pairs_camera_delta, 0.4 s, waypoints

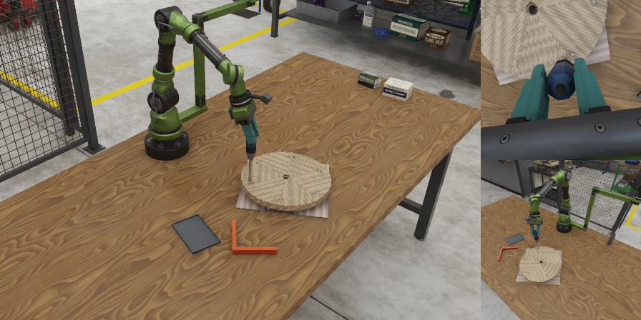R 40 -75 1624, 28 82 49, -22 56 -80, 31. Camera 1079, 2 -82 -57

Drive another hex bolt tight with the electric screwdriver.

position x=+0 y=-2 z=+0 rotation rx=+0.2 ry=-0.4 rz=-0.6 grip=-31
